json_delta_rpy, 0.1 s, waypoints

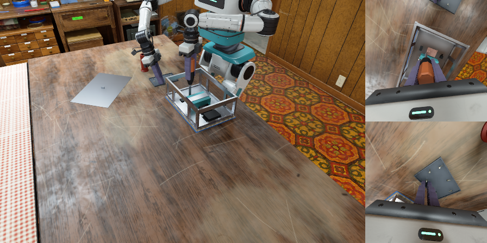R 501 11 779, -18 29 -94, -85 -53 0, 8. L 494 254 923, 0 1 -100, -94 -35 0, 34. Base. Camera 1174 1041 1522, -48 -59 -65, -78 63 0

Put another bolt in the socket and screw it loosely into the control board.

{"right": {"position": {"x": -1.2, "y": 0.1, "z": -2.0}, "rotation": {"roll": -0.1, "pitch": 0.1, "yaw": -0.6}, "grip": 0.07}, "left": {"position": {"x": 0.0, "y": -0.1, "z": -2.5}, "rotation": {"roll": -0.5, "pitch": 0.2, "yaw": 0.0}, "grip": 0.19}, "base": {"forward": 0.2, "left": -0.2, "turn_left": 0.0}}
